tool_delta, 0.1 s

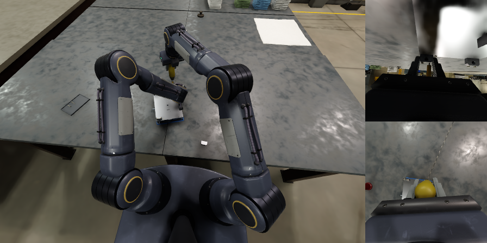R -63 474 622, -16 91 38, 92 0 39, 34. L -51 635 612, -15 64 75, -98 0 -20, 32. Base. Camera 692, 0 86 51, 100 0 0

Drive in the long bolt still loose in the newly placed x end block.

R498500502500499500466 L500500499489500491489 B500500500
